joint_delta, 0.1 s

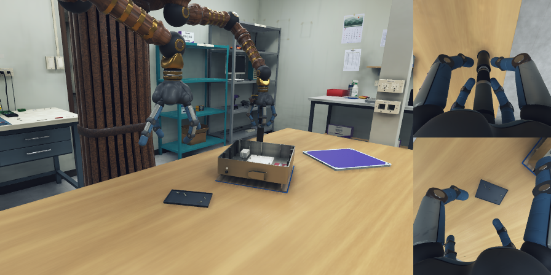R joints 40 94 -120 123 77 -62 75, 521 -141 973, 0 0 -100, 99 17 0, 89, tips 0 -55 178, 135 0 166, 0 54 178, -134 0 167. L joints 98 96 -136 111 76 -45 62, 341 651 881, 1 1 -100, -71 -70 -1, 60, tips 0 40 179, 39 0 179, 0 -39 179, -40 0 179. Torso joints 466. Base. Camera 1220 -706 1198, -67 70 -25, 72 70 1

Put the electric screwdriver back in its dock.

R500500500500501500500597t500450502i475500512m500550502r524500512 L499497498497501501498499t500501500i500500500m500500500r500500500 B500500500
